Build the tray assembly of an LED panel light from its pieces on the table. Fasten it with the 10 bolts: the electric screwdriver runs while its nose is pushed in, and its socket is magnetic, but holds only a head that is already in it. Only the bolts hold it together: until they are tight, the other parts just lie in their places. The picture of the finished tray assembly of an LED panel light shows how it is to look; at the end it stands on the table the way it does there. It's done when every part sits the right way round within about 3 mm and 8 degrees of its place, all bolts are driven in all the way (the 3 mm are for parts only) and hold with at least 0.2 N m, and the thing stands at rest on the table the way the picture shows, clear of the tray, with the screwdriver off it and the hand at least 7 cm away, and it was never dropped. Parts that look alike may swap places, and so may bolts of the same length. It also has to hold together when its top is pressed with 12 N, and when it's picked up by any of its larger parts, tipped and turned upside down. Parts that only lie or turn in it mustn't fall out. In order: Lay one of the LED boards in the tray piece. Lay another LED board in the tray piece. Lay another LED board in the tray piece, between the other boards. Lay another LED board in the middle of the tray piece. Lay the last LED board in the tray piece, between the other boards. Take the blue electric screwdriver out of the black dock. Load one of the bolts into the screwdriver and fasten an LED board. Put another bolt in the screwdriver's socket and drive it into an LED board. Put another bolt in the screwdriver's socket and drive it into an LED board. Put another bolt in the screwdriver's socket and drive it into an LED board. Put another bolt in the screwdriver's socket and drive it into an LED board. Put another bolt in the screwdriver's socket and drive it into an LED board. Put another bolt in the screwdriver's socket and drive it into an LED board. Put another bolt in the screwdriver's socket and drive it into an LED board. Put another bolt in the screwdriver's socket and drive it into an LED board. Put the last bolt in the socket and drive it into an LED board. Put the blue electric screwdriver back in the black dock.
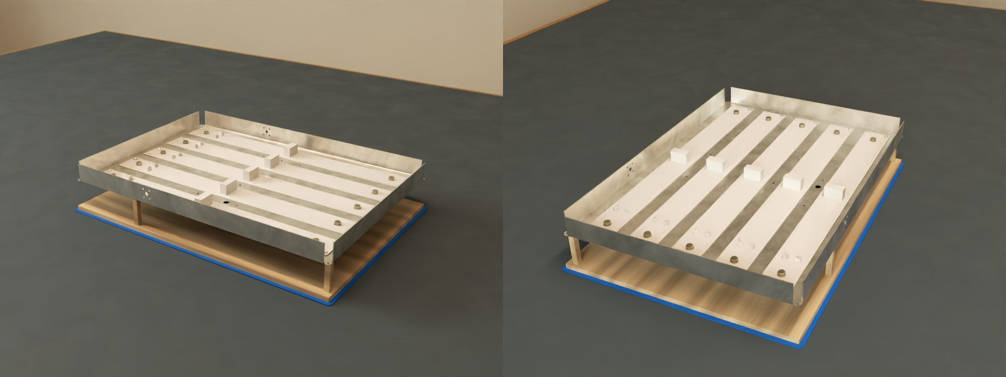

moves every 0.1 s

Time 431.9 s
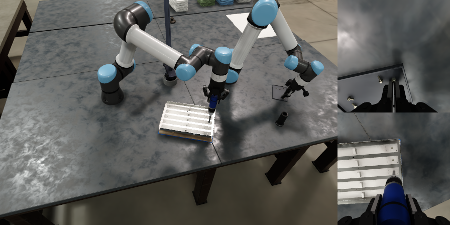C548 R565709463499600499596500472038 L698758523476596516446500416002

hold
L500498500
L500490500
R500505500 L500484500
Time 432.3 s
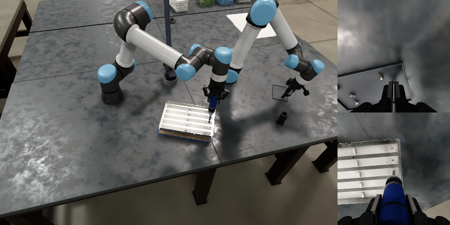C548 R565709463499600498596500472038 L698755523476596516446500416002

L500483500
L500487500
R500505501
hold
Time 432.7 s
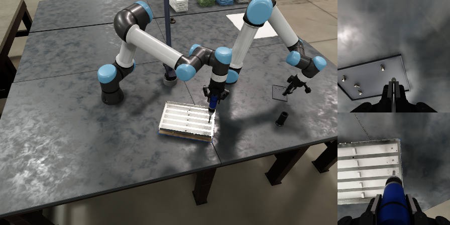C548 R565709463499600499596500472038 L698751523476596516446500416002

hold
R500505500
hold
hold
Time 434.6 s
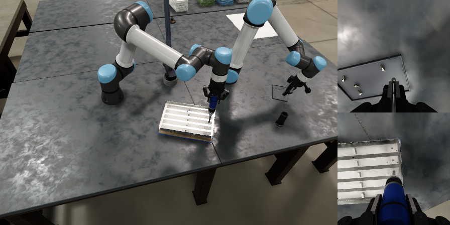C548 R565709463499600499596501472038 L698751523476596516446500416002

R500499500
hold
hold
hold
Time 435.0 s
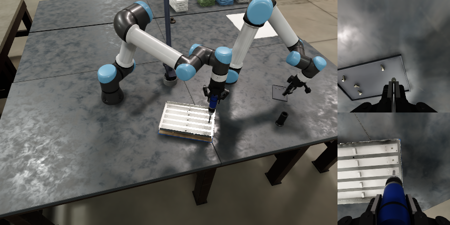C548 R565709463499600499596500472038 L698751523476596516446500416002

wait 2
R500503500
R500504501
R500504501
R500504501
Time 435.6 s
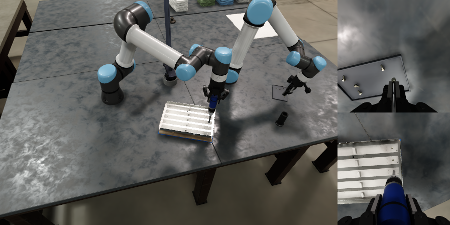C548 R565709463499600498596500473038 L698751523476596516446500416002

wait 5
R500504500
R500505500
hold
hold
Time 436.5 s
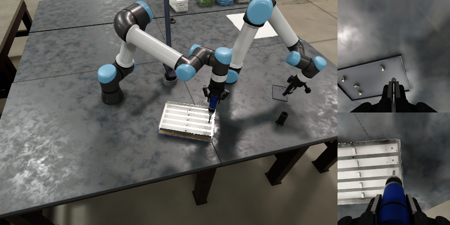C548 R565709463499600499596500472038 L698751523476596516446500416002

hold
hold
R500505501
hold
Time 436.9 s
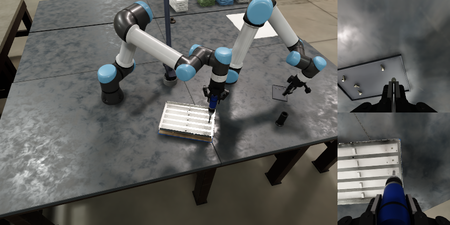C548 R565709463499600499596500472038 L698751523476596516446500416002

hold
hold
hold
hold
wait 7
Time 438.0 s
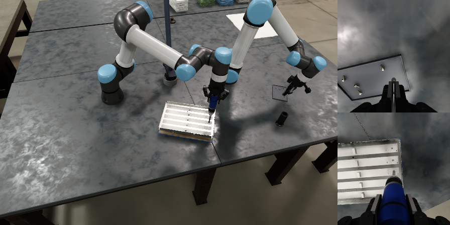C548 R565709463499600498596500472038 L698751523476596516446500416002

hold
hold
hold
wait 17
R500504500 L500498500
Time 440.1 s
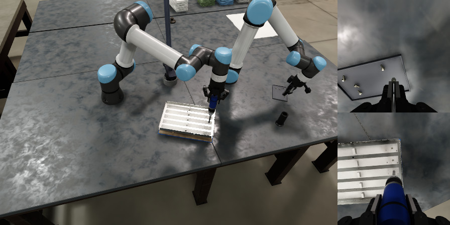C548 R565709463499600499596500472038 L697751523475596516446500416002

R500499500 L500491500
R500492500 L500483500
R500482500 L498472499499502501500
R501472500 L493465496498505503500
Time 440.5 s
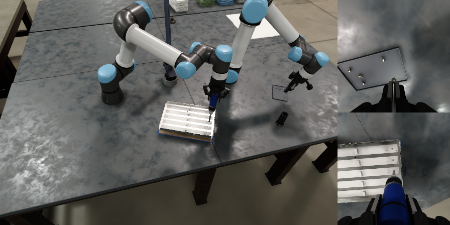C548 R565704463499600499596501472038 L697742523476596515444499417002

R503463498500502500500 L484468488497513506500
R508463497500507500500 L475477481495520510500
R517474496500514500500 L471491478494523512500
R525486494500519500500 L470501477493524512500
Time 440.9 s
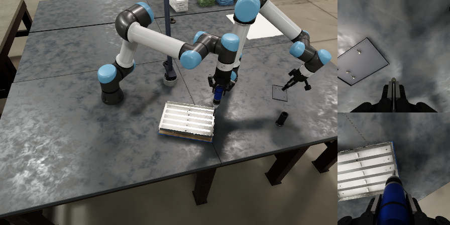C548 R570692462499600499591501458038 L686734515468593517423485438002

R529494494500523500500 L469506477492524512500
R531495494500526500500 L469506477491524512500
R531496494500527500500 L469506478490523512500
R532496493500527499500 L469506478489523513500
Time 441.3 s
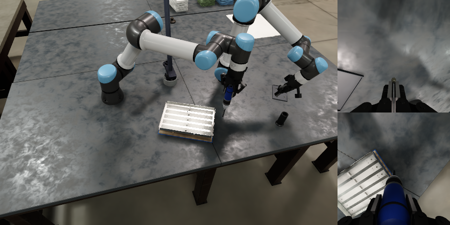C548 R584690459498600499567501426038 L672736505458589518411464472002

R532496494500526499500 L469505478489523513500
R531497494500526500500 L469505477488523513500
R528497494500524500500 L470506477488522512500
R523500494500520499500 L470506478488521512500
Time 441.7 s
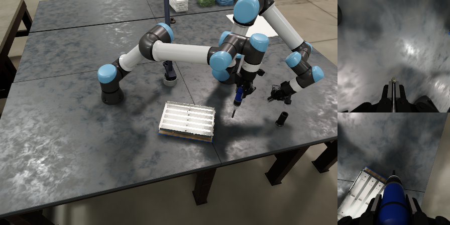C548 R596689456498600499536500407038 L659739495449584520416447510002

R517505496500514499500 L470505477486521513500
R511511497500509500500 L470505476486521513500
R505511499500504500500 L471505477486521513500
R502509500 L471505477485521513500
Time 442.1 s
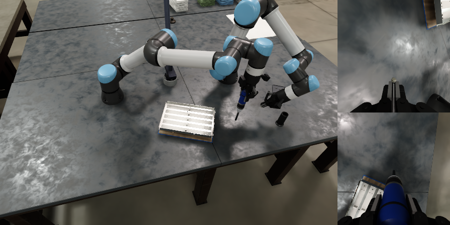C548 R600694455497600500525500403038 L646741485441578521436439547002

R500505500 L471505477484519513500
R500503500 L470505476484519513500
R500501500 L470505477483518513500
L470504478483518513500
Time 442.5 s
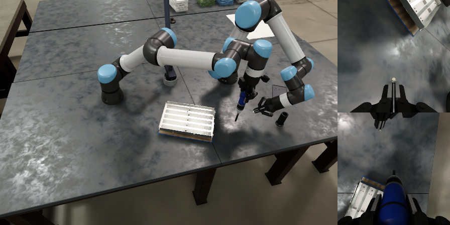C548 R600695455498600499525500403038 L633743475433571522466444576002

R500499500500501500500 L469504478482518513500
L469504478482517513500
L468504477482517513500
L469504477481516513500
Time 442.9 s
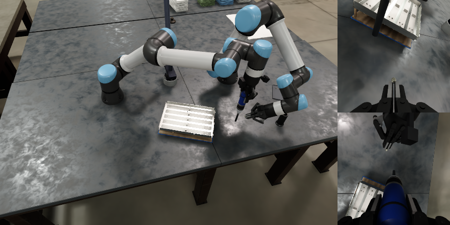C548 R600695455498600499524500403038 L619744465426564523498464593002

L470504479481515513500
L472505480482514513500
L477505483485511511500
L482504487488508508500
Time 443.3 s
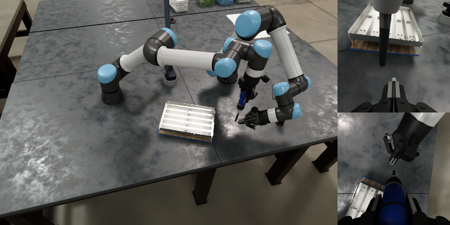C548 R601695455498600499524500403038 L608746458421556523521489597002

L487502490490506506500
L491502493493504504500
L494502495496503503500
L495502496497502502500
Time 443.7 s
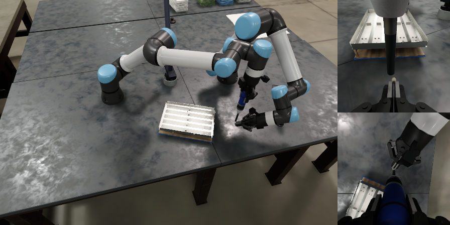C548 R600695455498600499524500403038 L604747455419554523527499596002

hold
hold
hold
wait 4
R499499500
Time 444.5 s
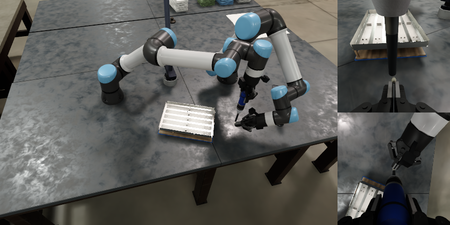C548 R600695455498600499524500403038 L603747454419554523527500596002

R499502501
R500505501
R500507501
R500507501
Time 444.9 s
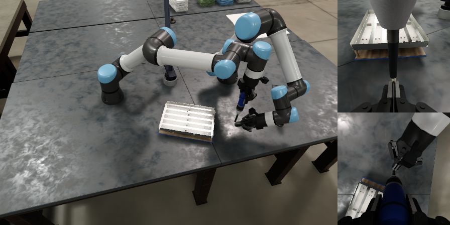C548 R600698456497600500524500403038 L603747454419554523527500596002

R500505501 L500499500
R500503500
R500500500
hold
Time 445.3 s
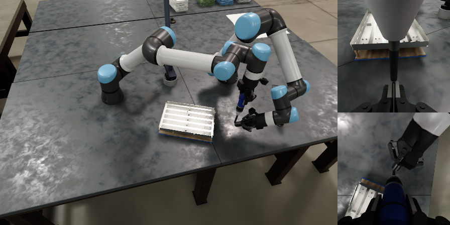C548 R600699456498600500524500403038 L603747454419554523527500596002

hold
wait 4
R500500500500498500500
R500500500500493500500
R500500500500487500500
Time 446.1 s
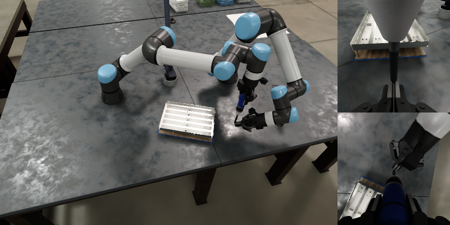C548 R600699456498600499531500405038 L603747454419554523527500596002

R500499500500479500500
R500499500500472500500
R500499500500470500500
R499499500500471500500
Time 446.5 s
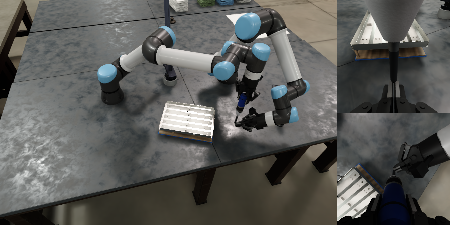C548 R600699456498600499566501425038 L603747454419554523527500596002

R499499500500471500500
R500499500500470500500
R500498500500471500500
R499499500500475500500
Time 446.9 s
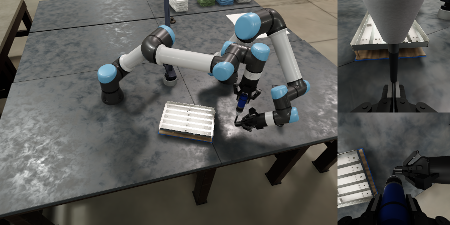C548 R600700456499600499592501461038 L603747454419554523527500596002

hold
R500500500
R500500500500505500500
R500499500500508500500
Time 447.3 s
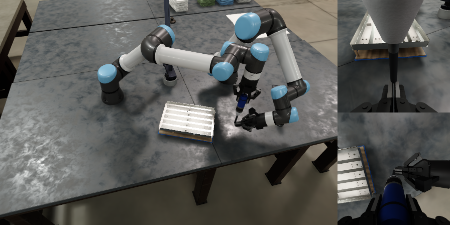C548 R600700456499600499593501464038 L603747454419554523528500596002

hold
hold
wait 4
L500500500500500500514
hold
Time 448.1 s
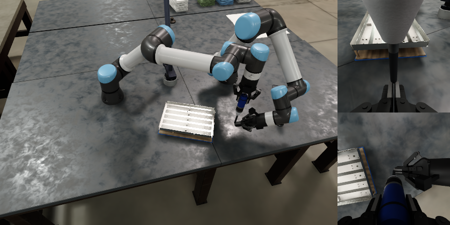C548 R600700456499600499592501460038 L603747454419554523527500596010

hold
R500497500 L500500500500500500489
R500495500
R500492500
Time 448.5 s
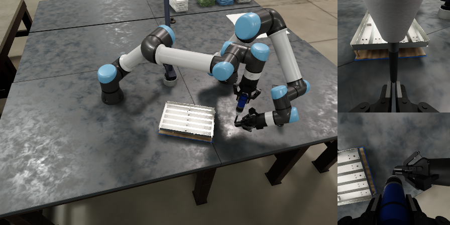C548 R600699456499600499592501460038 L603747454419554523527500596008

R500491500
R500490500
R500490500
R500491500
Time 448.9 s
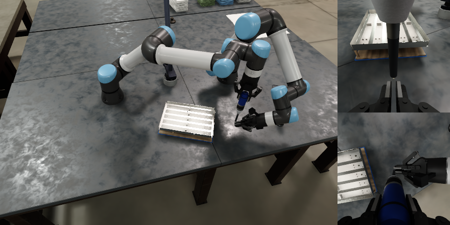C548 R600696456499600499592500460038 L603747454419554523527500596007

R500493500
R500496500
hold
hold
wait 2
